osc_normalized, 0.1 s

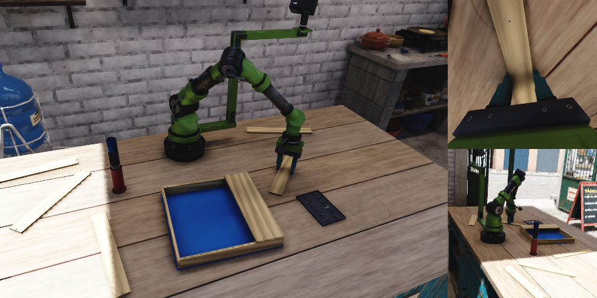R 262 326 15, 0 0 -100, -71 -71 0, 44. Camera 1088 -319 751, -76 35 -55, 39 92 5

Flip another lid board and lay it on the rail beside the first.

[0.000, 0.000, 0.025, 0.000, 0.000, 0.000, 0.27]
